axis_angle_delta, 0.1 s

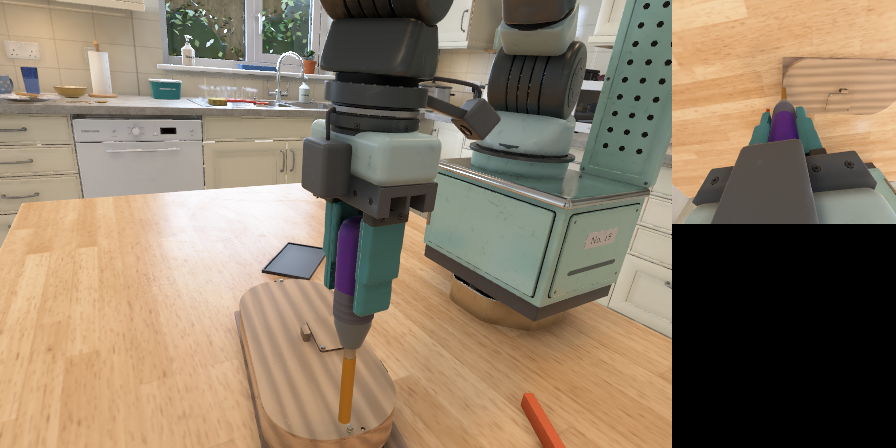R 443 174 214, 1 1 -100, 3 -100 -1, 34. Camera 606 414 370, -47 -81 -35, -87 48 7

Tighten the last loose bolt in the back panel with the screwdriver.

position: -0.4 -0.1 -0.2; gripper: 0.0
